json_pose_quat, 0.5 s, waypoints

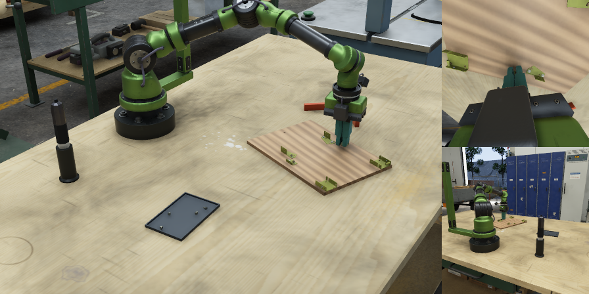R 519 186 791, -1 4 -100, -99 -15 0, 6. Camera 1064 -1059 1503, -53 70 -48, 80 59 -2
{"arm": {"position": [0.519, 0.186, 0.791], "rotation": [0.012, -0.759, 0.651, 0.014], "gripper": 0.006}}

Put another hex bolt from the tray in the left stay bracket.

{"arm": {"position": [0.519, 0.187, 0.785], "gripper": 0.000}}
